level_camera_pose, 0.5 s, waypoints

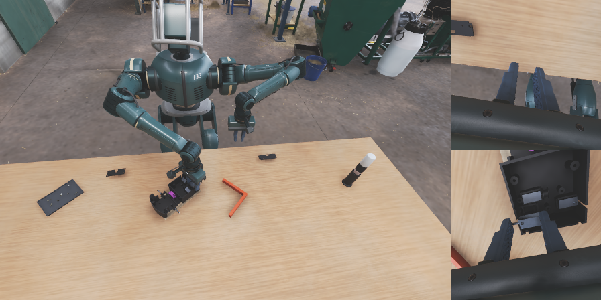R -87 792 488, 0 100 -1, -72 0 69, 37. L 108 711 691, 0 100 0, -100 0 -6, 21. Base. Camera 863, 5 75 65, 100 -6 0
R478698372500600499428500569037 L527678423500600500400500494021 B500500500

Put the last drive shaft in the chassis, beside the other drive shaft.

R478701372500600499428500569032
